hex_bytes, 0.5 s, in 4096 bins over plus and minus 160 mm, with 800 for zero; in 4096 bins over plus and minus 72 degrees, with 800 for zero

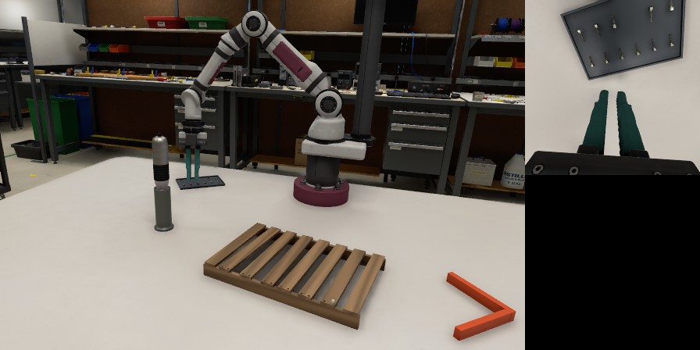R -206 380 1136, 0 98 -18, 100 0 1, 12. Camera 428, 1 31 95, 100 -3 0

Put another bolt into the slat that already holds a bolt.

BDF6DC8147B084161AD93
